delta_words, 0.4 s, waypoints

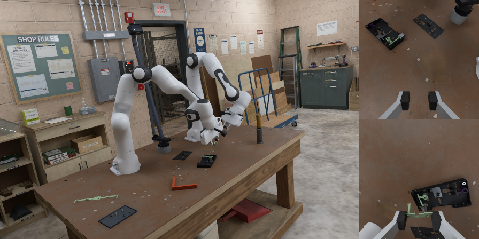R 154 507 1565, 17 97 16, -66 24 -71, 38. L 272 488 1797, -65 74 -17, -35 -9 93, 29. Camera 643, -3 21 98, 99 13 0

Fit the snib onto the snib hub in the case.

R left 37 down 25 near 29 tipaway 7 cw 33 tipleft 13 close 7 L right 34 up 3 away 95 tipaway 6 ccw 4 tipright 7
